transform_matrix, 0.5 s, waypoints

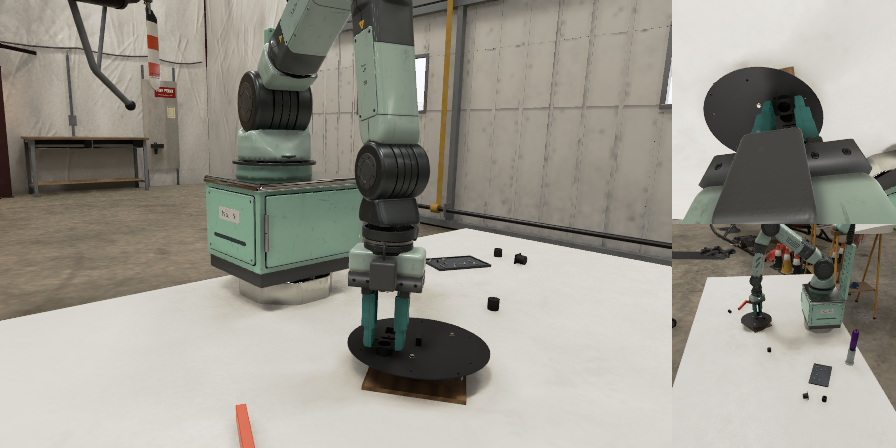R 388 -114 820, 0 -1 -100, -83 -56 0, 30. Camera 806 -572 1091, -74 65 -19, 66 75 2
matrix: 0.564 -0.826 0.004 0.388 -0.826 -0.564 -0.008 -0.114 0.009 0.001 -1.000 0.820; gripper: 0.030

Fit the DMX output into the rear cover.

matrix: 0.564 -0.826 0.012 0.387 -0.826 -0.564 -0.015 -0.114 0.019 -0.002 -1.000 0.813; gripper: 0.001
